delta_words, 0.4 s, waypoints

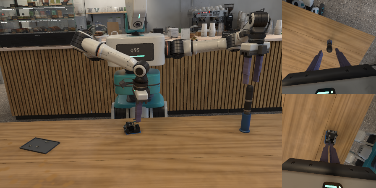R -33 477 1021, -10 98 15, -19 -17 97, 7. L 482 297 997, -1 100 0, 89 1 46, 56. Base. Camera 552, -1 33 95, 100 4 0

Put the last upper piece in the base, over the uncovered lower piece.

R down 5 tipaway 0 close 2 L right 2 down 65 away 1 ccw 1 B500500500
